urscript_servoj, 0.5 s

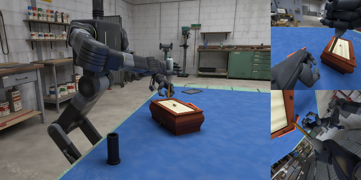R joints 73 48 -95 116 -42 -2 17, 470 0 239, 85 51 -8, -52 83 -19, 0, tips 18 67 115, 21 78 126, 4 42 122, -12 59 120, -28 64 109. L joints 4 31 -29 122 30 -53 55, 383 57 78, 0 -67 -75, -100 0 0, 1, tips 18 -35 106, 18 -59 108, 7 -43 74, -10 -41 66, -21 -39 60. Torso joints 313. Base. Camera 622 -1065 401, -34 91 -24, 94 35 -1
servoj([1.2655, 0.8429, -1.6504, 2.0175, -0.7410, -0.0359, 0.2952]) # right
rq_move(255) # right
set_thumb([0.018, 0.067, 0.115]) # right
set_index([0.021, 0.078, 0.126]) # right
set_middle([0.004, 0.042, 0.122]) # right
set_ring([-0.012, 0.059, 0.120]) # right
set_little([-0.028, 0.064, 0.109]) # right
servoj([0.0671, 0.5366, -0.5030, 2.1318, 0.5299, -0.9187, 0.9524]) # left
rq_move(252) # left
set_thumb([0.018, -0.035, 0.106]) # left
set_index([0.018, -0.059, 0.108]) # left
set_middle([0.007, -0.043, 0.074]) # left
set_ring([-0.010, -0.041, 0.066]) # left
set_little([-0.021, -0.039, 0.060]) # left
set_torso([0.313])
set_base([0.000, 0.000, 0.0000])

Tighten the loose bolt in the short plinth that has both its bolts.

servoj([1.2648, 0.8455, -1.6476, 2.0123, -0.7381, -0.0256, 0.2972]) # right
set_thumb([0.019, 0.086, 0.103]) # right
set_index([0.020, 0.073, 0.126]) # right
set_middle([0.005, 0.036, 0.118]) # right
set_ring([-0.012, 0.060, 0.120]) # right
set_little([-0.028, 0.065, 0.109]) # right
set_thumb([0.017, -0.035, 0.107]) # left
set_middle([0.007, -0.043, 0.073]) # left
set_ring([-0.010, -0.040, 0.065]) # left
set_base([0.000, 0.000, -0.0001])
